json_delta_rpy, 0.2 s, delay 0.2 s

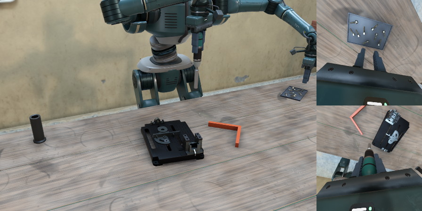R 413 -84 334, 0 0 -100, 50 -87 0, 30. L 348 578 82, 1 -1 -100, -51 86 -1, 25. Base. Camera 1364 -634 655, -82 34 -45, 38 92 0

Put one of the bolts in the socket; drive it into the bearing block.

{"right": {"grip": 0.00}, "left": {"position": {"x": -7.1, "y": 1.9, "z": -16.7}, "rotation": {"roll": 0.1, "pitch": 0.2, "yaw": 0.0}, "grip": 0.08}}
